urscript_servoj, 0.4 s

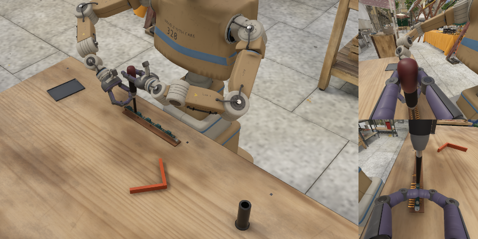R joints 68 48 -89 103 -29 19 142, 372 -76 56, 0 87 -50, 100 0 0, 0, tips 0 -6 130, 0 5 130. L joints 61 25 -54 96 -52 28 144, 349 -50 225, -26 -95 -17, -96 27 2, 12, tips 0 -8 150, 0 -37 157. Torso joints 415. Base. Camera 1220 993 1178, -55 -50 -67, -67 74 -1
servoj([1.1833, 0.8352, -1.5599, 1.8005, -0.5073, 0.3295, 2.4773]) # right
rq_move(255) # right
set_thumb([0.000, -0.006, 0.130]) # right
set_index([0.000, 0.005, 0.130]) # right
servoj([1.0621, 0.4320, -0.9470, 1.6720, -0.9137, 0.4876, 2.5113]) # left
rq_move(231) # left
set_thumb([0.000, -0.008, 0.150]) # left
set_index([0.000, -0.037, 0.157]) # left
set_torso([0.415])
set_base([0.000, 0.000, 0.0000])

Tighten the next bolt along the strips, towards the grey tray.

servoj([1.1831, 0.8343, -1.5600, 1.7987, -0.5071, 0.3302, 2.4770]) # right
set_thumb([0.000, -0.005, 0.128]) # right
set_index([0.000, 0.000, 0.127]) # right
servoj([1.0264, 0.4496, -0.9213, 1.7333, -0.8862, 0.4176, 2.5503]) # left
rq_move(255) # left
set_thumb([0.009, -0.056, 0.111]) # left
set_index([-0.009, 0.024, 0.141]) # left
